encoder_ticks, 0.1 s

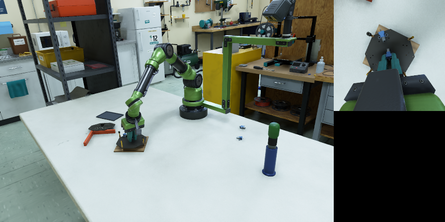R joints -10 45 8 84 -51 76 109, 465 53 44, -5 -38 -92, -99 14 0, 15. Camera 946 965 590, -56 -73 -38, -77 63 -6
1932,2557,2143,3008,1472,2913,3287,15

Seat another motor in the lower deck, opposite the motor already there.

1975,2542,2172,3029,1520,2861,3276,10
